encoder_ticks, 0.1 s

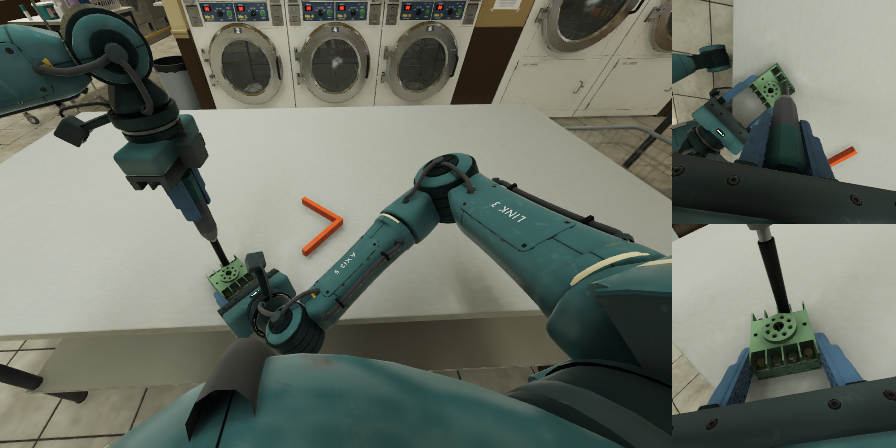R joints 76 12 -117 118 -3 -77 -76, 408 79 20, 78 44 -45, 49 -87 0, 65. L joints 104 30 -91 96 -77 94 138, 456 94 188, 0 -2 -100, 95 -32 0, 29. Torso joints 285. Base. Head -17 46. Camera 105 -24 454, 66 -21 -72, -30 -95 0
2912,2188,718,3396,2012,1172,1188,65,3228,2386,1016,3136,1176,3116,3615,29,285,0,0,2048,1849,2570

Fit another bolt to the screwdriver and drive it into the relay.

2910,2188,716,3391,2015,1178,1188,55,3222,2386,1013,3134,1172,3111,3611,0,284,0,0,2048,1849,2570
